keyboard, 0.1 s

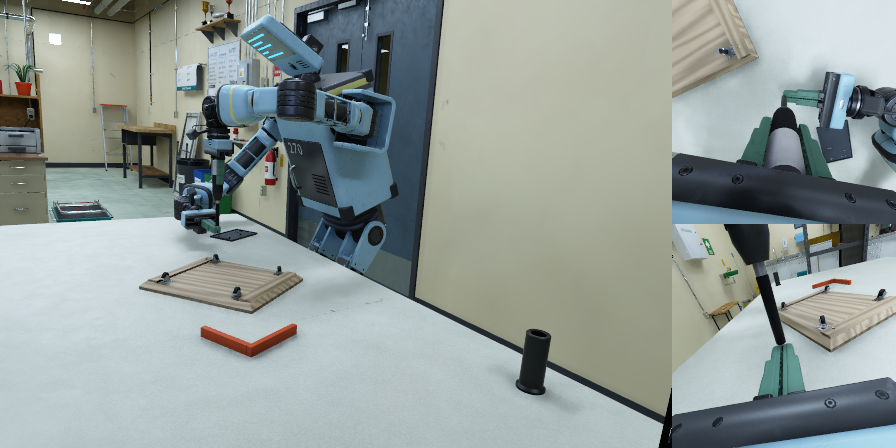R -349 344 1466, 67 15 -72, -73 0 -68, 1. L -343 190 1459, 1 100 0, -54 0 84, 31. Base. Camera 419, 1 20 98, 100 -6 0

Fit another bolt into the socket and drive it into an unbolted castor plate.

R> f1 k1 l1 x1 L> x31
